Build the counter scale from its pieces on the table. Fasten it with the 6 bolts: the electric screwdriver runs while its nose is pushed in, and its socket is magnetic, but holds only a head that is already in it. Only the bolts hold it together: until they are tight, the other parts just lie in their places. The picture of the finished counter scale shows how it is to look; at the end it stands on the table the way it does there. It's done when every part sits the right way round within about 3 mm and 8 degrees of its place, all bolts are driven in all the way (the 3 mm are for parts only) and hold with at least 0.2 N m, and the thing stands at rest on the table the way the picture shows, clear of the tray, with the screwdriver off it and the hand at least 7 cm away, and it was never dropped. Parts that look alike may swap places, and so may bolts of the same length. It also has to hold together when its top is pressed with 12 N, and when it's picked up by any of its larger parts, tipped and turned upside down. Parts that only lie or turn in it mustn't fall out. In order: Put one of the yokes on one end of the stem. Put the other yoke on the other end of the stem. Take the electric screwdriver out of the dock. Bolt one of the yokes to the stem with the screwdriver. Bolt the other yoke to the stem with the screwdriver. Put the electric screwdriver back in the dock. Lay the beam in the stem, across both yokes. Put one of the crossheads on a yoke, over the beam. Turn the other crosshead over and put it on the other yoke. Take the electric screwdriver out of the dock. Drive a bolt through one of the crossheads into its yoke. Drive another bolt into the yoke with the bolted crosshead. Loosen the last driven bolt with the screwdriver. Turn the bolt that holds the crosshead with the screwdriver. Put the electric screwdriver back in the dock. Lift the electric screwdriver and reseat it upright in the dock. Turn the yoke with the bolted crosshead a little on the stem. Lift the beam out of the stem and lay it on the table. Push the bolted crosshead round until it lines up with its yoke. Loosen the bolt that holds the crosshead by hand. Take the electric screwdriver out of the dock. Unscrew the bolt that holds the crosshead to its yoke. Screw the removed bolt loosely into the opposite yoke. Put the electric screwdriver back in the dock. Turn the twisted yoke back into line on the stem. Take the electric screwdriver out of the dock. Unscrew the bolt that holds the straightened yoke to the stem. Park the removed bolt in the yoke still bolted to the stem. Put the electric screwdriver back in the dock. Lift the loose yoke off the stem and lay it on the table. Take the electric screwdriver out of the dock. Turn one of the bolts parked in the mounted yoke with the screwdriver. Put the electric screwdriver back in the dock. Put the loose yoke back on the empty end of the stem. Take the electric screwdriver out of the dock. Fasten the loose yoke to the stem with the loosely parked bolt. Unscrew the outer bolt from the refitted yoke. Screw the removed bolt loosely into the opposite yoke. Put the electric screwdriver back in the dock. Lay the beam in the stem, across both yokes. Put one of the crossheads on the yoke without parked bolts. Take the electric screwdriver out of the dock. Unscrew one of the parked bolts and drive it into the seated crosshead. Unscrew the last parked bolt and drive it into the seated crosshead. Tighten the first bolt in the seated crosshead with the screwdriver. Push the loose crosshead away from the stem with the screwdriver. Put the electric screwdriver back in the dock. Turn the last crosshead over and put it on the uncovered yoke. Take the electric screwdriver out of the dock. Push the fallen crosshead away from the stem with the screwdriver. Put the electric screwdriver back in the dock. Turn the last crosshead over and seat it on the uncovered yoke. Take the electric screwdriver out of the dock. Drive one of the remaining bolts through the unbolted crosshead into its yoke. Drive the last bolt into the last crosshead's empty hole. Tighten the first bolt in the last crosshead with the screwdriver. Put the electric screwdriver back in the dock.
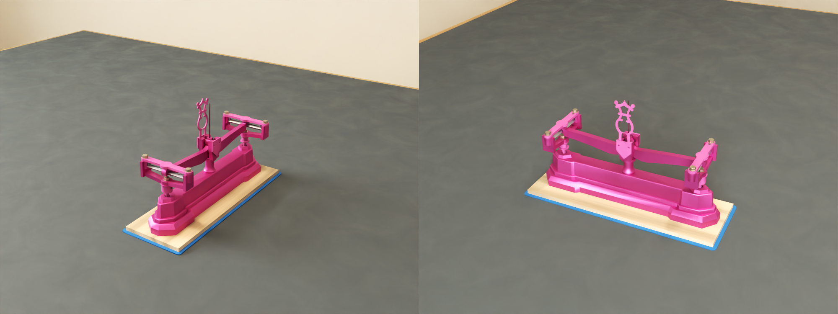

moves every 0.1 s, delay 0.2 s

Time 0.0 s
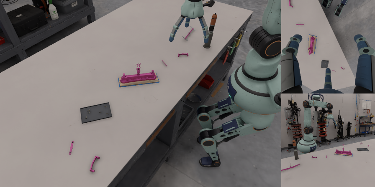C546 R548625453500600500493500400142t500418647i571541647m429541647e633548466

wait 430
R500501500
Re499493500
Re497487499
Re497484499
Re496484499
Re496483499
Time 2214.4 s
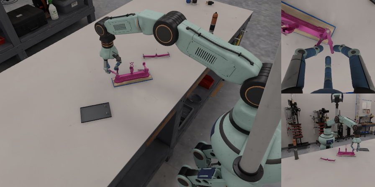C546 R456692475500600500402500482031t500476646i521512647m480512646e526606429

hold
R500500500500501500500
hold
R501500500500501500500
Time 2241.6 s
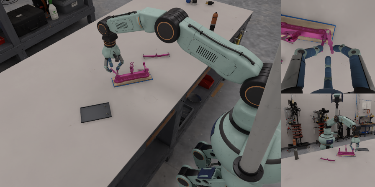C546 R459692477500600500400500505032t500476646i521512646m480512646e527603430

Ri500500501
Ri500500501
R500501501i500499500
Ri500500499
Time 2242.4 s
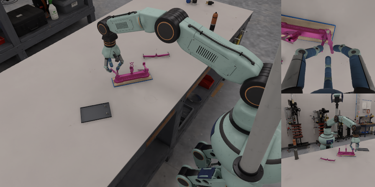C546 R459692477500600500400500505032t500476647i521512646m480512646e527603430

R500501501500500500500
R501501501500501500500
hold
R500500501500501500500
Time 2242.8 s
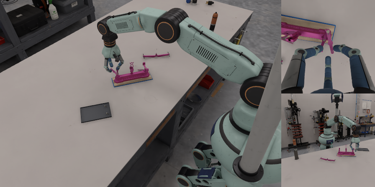C546 R459692477500600500400500505032t500476646i521512646m480512646e527603430

R500500501
Rt500500501i499499500
hold
R500500500500500500500
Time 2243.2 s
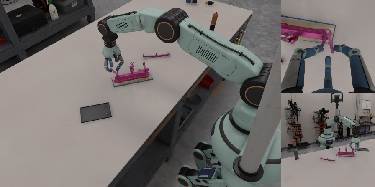C546 R459692477500600500400500507033t500475646i522513646m480512646e527603430

Rt500501500i498499500
hold
R500501501
hold
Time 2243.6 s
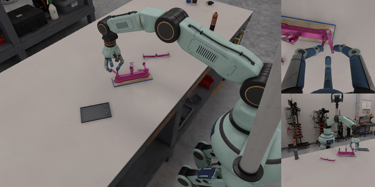C546 R459692477500600500400500507033t500476647i522512647m480512646e527603430

hold
hold
hold
hold
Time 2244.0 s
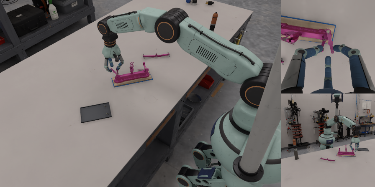C546 R459692477500600500400500507032t500476647i521512647m480512646e527603430

Ri499499499
hold
hold
hold
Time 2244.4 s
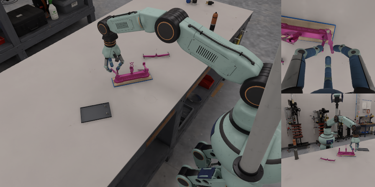C546 R459692477500600500400500507032t500476647i521512647m480512646e527603430

hold
hold
Rt500501499
hold
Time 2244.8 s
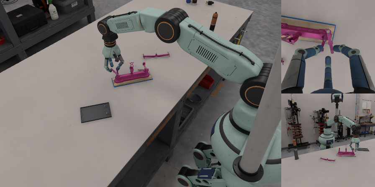C546 R459692477500600500400500507032t500476647i521512646m480512646e527603430

hold
Rt500501500
hold
R500501500500501500500
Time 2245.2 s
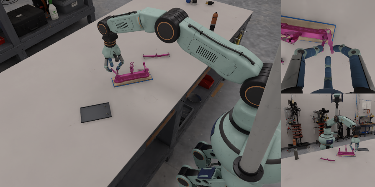C546 R459692477500600500400500507032t500476646i520512646m480512646e527603430

hold
R500500501500501500500t500501500i500499500
hold
hold
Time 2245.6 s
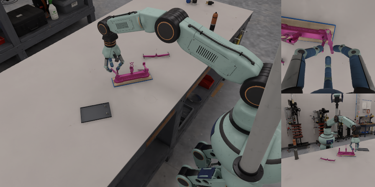C546 R459692477500600500400500508031t500476646i520512646m480512646e527603430

hold
hold
hold
hold
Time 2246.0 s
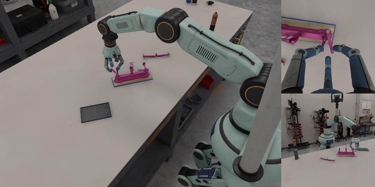C546 R459692477500600500400500509031t500476646i521512646m480512646e527603430

hold
hold
Ri500501500
hold
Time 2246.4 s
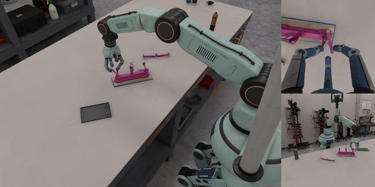C546 R459692477500600500400500509031t500476646i521512646m480512646e527603430

hold
hold
hold
hold
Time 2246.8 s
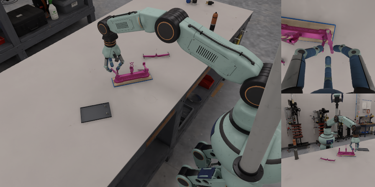C546 R459692477500600500400500509032t500476646i521512647m480512646e527603430

hold
hold
hold
Rt500500501
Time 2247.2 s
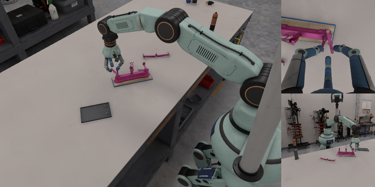C546 R459692477500600500400500509032t500476646i521512647m480512646e527603430

hold
hold
Rt500500499
hold
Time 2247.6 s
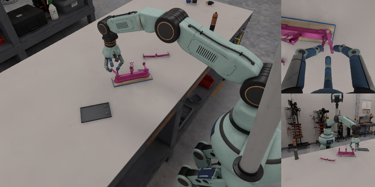C546 R459692477500600500400500509032t500476647i521512647m480512646e527603430

R500501500500501500500
R501501500
R501500501500501500500
Ri500499500
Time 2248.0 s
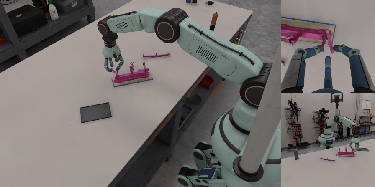C546 R459692477501600500401501510032t500476646i521512647m480512646e527603430

R500500501500501500500
hold
R500501500
hold
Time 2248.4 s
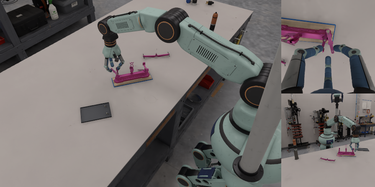C546 R459692478501600500401501512032t500476646i522512647m480512646e527603430

Ri499499500
hold
Rt500501501
hold
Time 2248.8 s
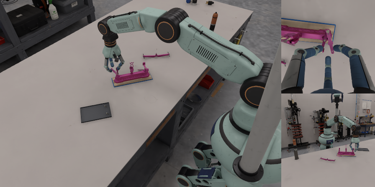C546 R459692477501600500401501512032t500476646i521512647m480512646e527603430

hold
Ri499499499
hold
Rt500500499
